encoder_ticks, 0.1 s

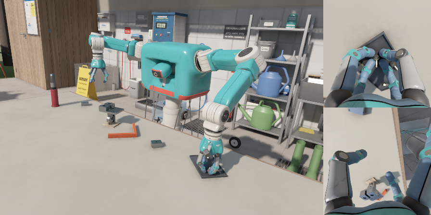R joints 84 71 -70 121 99 -87 -57, 395 -247 180, 0 1 -100, -58 81 1, 54, tips 0 -33 123, 96 0 109, 0 34 123, -96 0 108. L joints 74 88 -105 80 -70 55 -21, 418 595 15, 0 0 -100, 93 -35 0, 16, tips 0 15 123, 15 0 123, 0 -14 123, -14 0 123. Torso joints 378. Base. Camera 1041 986 470, -66 -69 -31, -73 68 6
3008,2855,1248,3427,3172,1053,1398,54,0,-33,123,96,0,109,0,34,123,-96,0,108,2891,3047,853,2955,1250,2675,1804,16,0,15,123,15,0,123,0,-14,123,-14,0,123,378,0,0,2048

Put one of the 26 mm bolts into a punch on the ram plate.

3008,2855,1248,3427,3172,1053,1398,54,0,-34,123,96,0,108,0,34,123,-96,0,109,2893,3047,853,2958,1248,2676,1808,17,0,15,123,15,0,123,0,-15,123,-15,0,123,378,0,0,2048
